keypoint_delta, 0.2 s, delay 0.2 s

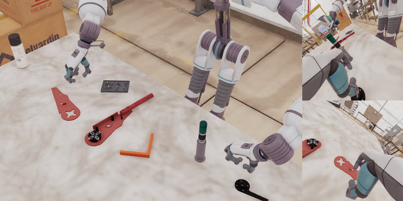R -391 1084 1399, 0 100 0, -75 0 -66, 26, tips 24 26 133, 25 91 135, 8 54 93. L 320 1137 884, -4 100 5, 76 6 -65, 19, tips 24 -31 133, 26 -85 135, 9 -55 93. Base. Camera 1970, -2 66 75, 100 3 0

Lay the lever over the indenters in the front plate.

R500502500498500498504500504t500500500i500500501m500500500 L511534450502499490500500501t500500500i500500500m500500499 B500500500
